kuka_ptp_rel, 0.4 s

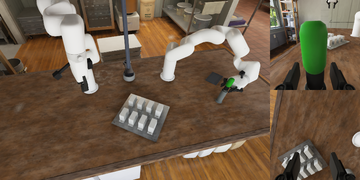R joints 22 -23 -11 115 -10 87 83, 421 -299 1133, 2 -9 -100, -94 -34 1, 55. L joints -64 54 0 82 50 122 -148, 408 607 902, 25 -97 0, -97 -25 0, 56. Camera 989 -172 1624, -68 16 -71, 22 98 0

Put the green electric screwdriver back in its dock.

R: GRIP(54.4)
L: PTP_REL {A1 -3.40, A2 7.39, A3 0.54, A4 -13.49, A5 -0.16, A6 5.49, A7 4.13}
